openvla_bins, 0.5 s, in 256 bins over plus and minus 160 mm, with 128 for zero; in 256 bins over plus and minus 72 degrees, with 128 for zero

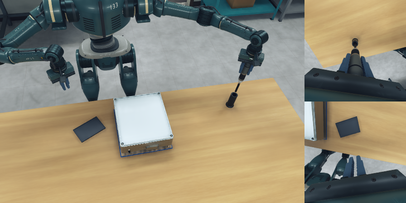R -417 -72 1247, -4 62 79, -80 45 -40, 9. L 477 -156 1335, -4 62 78, -95 -27 17, 30. Base. Camera 1978, 4 -62 -79

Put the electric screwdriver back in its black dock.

128 128 128 128 128 128 22 129 129 131 128 128 128 0 128 128 128
